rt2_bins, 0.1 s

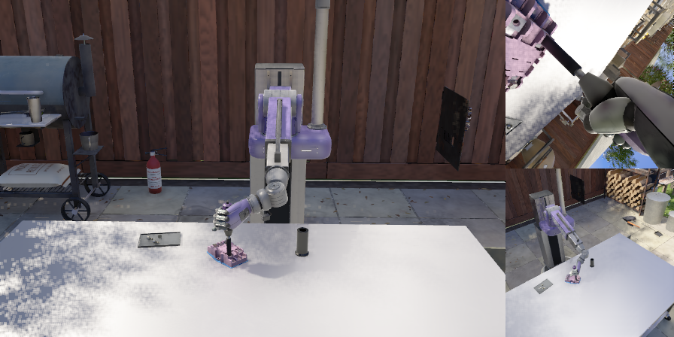R 668 -232 149, -29 -94 -15, 93 -24 -28, 0, tips 36 65 102, 19 31 76, 5 29 74, -8 25 70, -21 27 71. Base. Camera 2134 -53 877, -94 -3 -35, -3 100 0

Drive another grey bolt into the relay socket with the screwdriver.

0 128 128 128 128 128 128 255 128 128 128 128 128 128 128 128 128 128 128 128 128 128 128 128 128 128
